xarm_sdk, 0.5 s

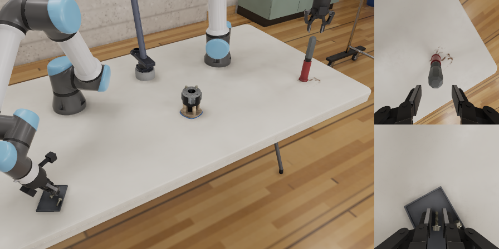R 566 -643 35, -21 37 -91, 87 49 0, 17. L 454 685 282, 1 0 -100, 61 80 0, 50. Camera 1531 -727 985, -66 43 -61, 54 84 1
right.set_servo_cartesian([565.6, -643.1, 35.4, -179.9, -25.1, 119.5])
right.set_gripper_position(169)
left.set_servo_cartesian([453.8, 685.5, 281.6, 179.7, 0.3, 142.7])
left.set_gripper_position(501)

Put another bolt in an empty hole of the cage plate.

right.set_servo_cartesian([579.4, -632.5, 58.9, -180.4, -11.7, 128.0])
left.set_servo_cartesian([453.8, 685.5, 281.6, 179.7, 0.4, 142.7])
